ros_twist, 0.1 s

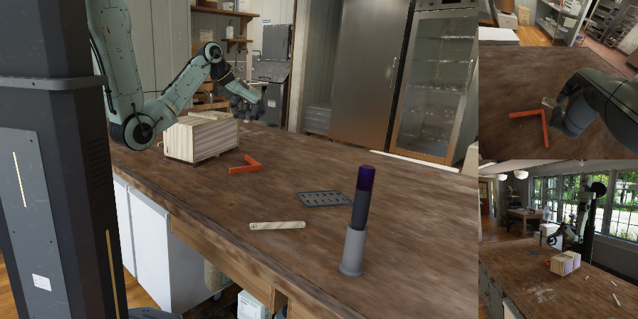R 494 -233 192, 27 7 -96, 18 -98 -2, 3, tips 23 39 129, 25 69 131, 8 54 76, -14 52 68. Base. Camera -569 -557 425, 90 30 -32, 32 -95 2

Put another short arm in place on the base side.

twist: {linear: {x: -0.007, y: 0.202, z: 0.013}, angular: {x: 0.01, y: 0.00, z: 0.29}}
gripper: {position: 0.000}
thumb: {thumb_x: 0.000, thumb_y: 0.000, thumb_z: 0.000}
index: {index_x: 0.000, index_y: 0.000, index_z: 0.000}
middle: {middle_x: 0.000, middle_y: 0.000, middle_z: 0.000}
ring: {ring_x: 0.000, ring_y: 0.000, ring_z: 0.000}
cmd_vel: {linear: {x: 0.000, y: 0.000}, angular: {z: 0.00}}
